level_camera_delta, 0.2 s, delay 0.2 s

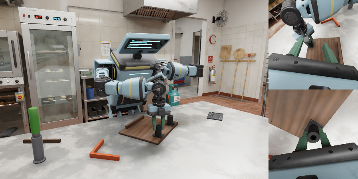R 120 359 824, -1 100 0, 97 1 22, 33. L 109 187 974, -26 46 -85, -76 45 47, 58. Base. Camera 421, 0 19 98, 100 1 0

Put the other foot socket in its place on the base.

R501506500500500500467
